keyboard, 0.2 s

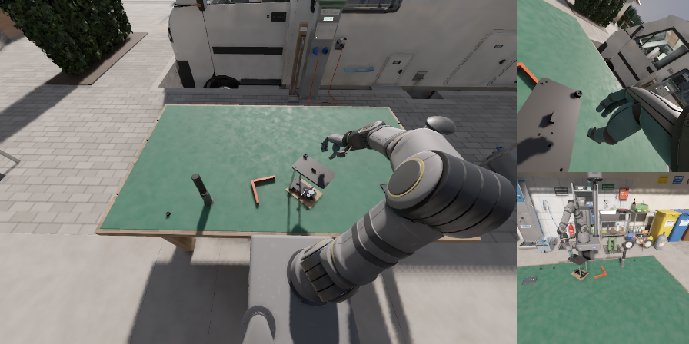R 280 523 460, -2 100 1, -32 -1 95, 29, tips 12 19 104, 20 60 105, 5 61 106. Base. Head 1 55. Camera 785, 0 82 58, 100 0 0

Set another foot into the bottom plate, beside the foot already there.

> d32 f15 s19 q3
